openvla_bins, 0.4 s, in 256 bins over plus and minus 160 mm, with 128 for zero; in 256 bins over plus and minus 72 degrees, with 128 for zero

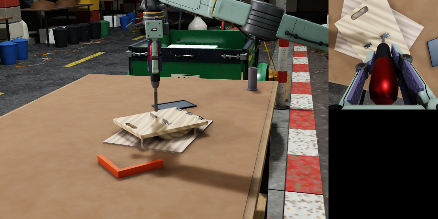R -29 -137 1441, 3 96 28, -4 -28 96, 29. Base. Camera 483, -2 -96 -28

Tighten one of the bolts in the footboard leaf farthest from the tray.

144 124 136 128 128 128 31 128 128 128
